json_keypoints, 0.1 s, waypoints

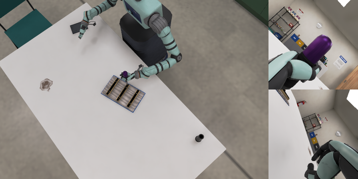R 503 -255 82, 57 -2 -82, 67 59 46, 2, tips 15 29 91, 15 51 92, 5 36 62. L 491 293 221, 46 -88 11, -88 -47 -7, 0, tips 30 -52 87, 16 -29 66, 5 -26 63. Base. Camera 829 980 1909, -19 -29 -94, -76 64 -5
{"right": {"points": [434.2, -253.2, 180.1, 495.7, -261.6, 76.8, 510.6, -248.4, 87.0], "thumb": [14.8, 28.5, 90.9], "index": [15.0, 50.5, 92.0], "middle": [5.5, 36.4, 62.2]}, "left": {"points": [435.7, 398.5, 207.2, 482.3, 288.2, 220.0, 499.9, 297.6, 221.4], "thumb": [30.0, -52.0, 87.2], "index": [16.4, -28.6, 65.9], "middle": [4.8, -25.9, 63.3]}, "base": [0.0, 0.0, 0.000]}

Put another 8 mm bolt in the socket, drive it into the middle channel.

{"right": {"points": [447.5, -300.5, 174.4, 482.8, -313.1, 59.8, 502.5, -306.4, 67.3], "thumb": [14.8, 28.6, 90.9], "index": [15.2, 49.4, 91.8], "middle": [5.4, 36.5, 62.4]}, "left": {"points": [436.1, 397.8, 197.0, 483.2, 287.6, 209.0, 500.7, 297.1, 210.4], "thumb": [28.9, -62.2, 80.5], "index": [17.0, -36.9, 42.3], "middle": [4.9, -38.8, 46.2]}, "base": [0.0, -0.9, 0.000]}
